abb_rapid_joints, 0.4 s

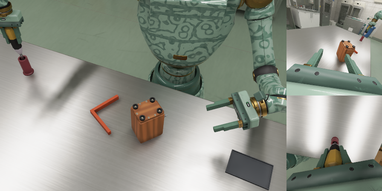R joints 120 116 -95 93 126 -118 8, 260 -671 187, 12 1 -99, 16 -99 1, 33. L joints 34 19 -4 104 114 -95 160, 537 116 204, 26 -93 -27, -96 -27 0, 70. Torso joints 258. Base. Camera 1066 -32 933, -62 -9 -78, -14 99 0
T_ROB_R: MoveAbsJ [119.7,115.7,-95.3,92.9,126.3,-118.3,8.1], vmax, fine, tool0;
T_ROB_R: g_MoveTo 33.4;
T_ROB_L: MoveAbsJ [34.4,18.5,-3.6,104.2,114.3,-95.3,159.9], vmax, fine, tool0;
T_ROB_L: g_MoveTo 70.0;
Set_torso [257.5];
Set_base [0.0,0.0,0.0];

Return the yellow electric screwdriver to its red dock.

T_ROB_R: MoveAbsJ [122.5,116.8,-101.2,93.2,122.0,-113.2,5.1], vmax, fine, tool0;
T_ROB_R: g_MoveTo 0.8;
T_ROB_L: MoveAbsJ [34.1,18.4,-3.5,104.0,114.2,-95.3,159.5], vmax, fine, tool0;
Set_torso [259.8];
Set_base [0.0,-0.2,0.0];
